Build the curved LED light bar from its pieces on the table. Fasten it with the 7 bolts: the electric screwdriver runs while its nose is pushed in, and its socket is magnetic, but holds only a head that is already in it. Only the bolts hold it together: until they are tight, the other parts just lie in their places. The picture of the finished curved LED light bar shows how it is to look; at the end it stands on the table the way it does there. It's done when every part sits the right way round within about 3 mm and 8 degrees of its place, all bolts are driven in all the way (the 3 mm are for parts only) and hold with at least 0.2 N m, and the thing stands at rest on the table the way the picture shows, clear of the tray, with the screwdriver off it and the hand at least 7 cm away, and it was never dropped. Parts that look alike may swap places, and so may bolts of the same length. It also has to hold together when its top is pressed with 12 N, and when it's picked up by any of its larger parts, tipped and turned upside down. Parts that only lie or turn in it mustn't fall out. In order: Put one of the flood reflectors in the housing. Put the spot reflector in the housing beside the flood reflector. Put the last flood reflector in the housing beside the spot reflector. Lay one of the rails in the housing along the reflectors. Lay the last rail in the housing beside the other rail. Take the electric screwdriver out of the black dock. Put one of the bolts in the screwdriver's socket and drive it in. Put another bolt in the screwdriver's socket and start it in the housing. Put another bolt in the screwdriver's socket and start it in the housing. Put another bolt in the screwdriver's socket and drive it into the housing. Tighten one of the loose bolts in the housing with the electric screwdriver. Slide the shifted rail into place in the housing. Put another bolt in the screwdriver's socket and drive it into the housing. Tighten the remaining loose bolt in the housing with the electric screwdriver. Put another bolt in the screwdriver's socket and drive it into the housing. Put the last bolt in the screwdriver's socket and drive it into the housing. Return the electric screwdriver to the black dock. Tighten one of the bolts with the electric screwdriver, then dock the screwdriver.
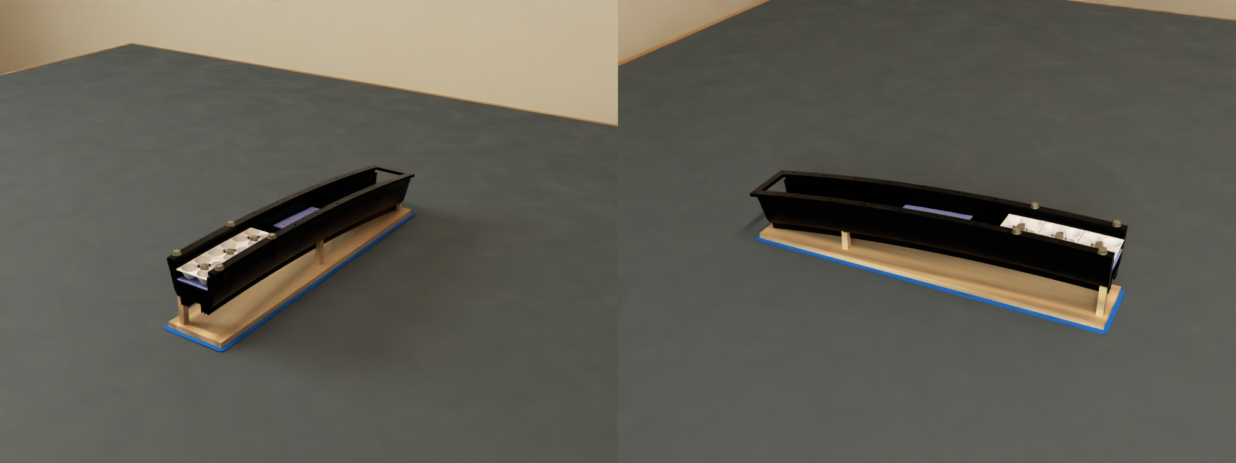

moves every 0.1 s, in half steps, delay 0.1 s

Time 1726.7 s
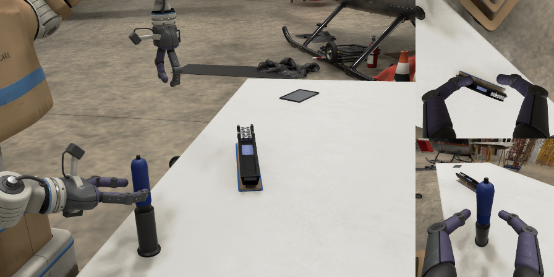C521 R456592446570529565568498427053t500465646i500534646e370546368 L470566533500600499457501590040t500528630i500472631e444482580

R453486459496500500500
R465478471476492500500
R479470484451484502500
R489462495435476503500e529422494
R494458499432474504500
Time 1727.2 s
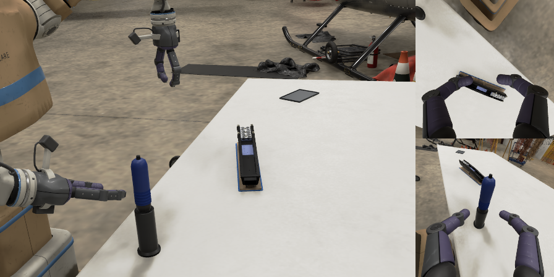C521 R447588439566544561573482434056t500463646i500536646e361537362 L470566533500600499457501590040t500528630i500472631e444482580

R496456500433468507500
R498454499434466510500
R499452497435462512500e586394543
R499452497439460514500
R499452497442456517500
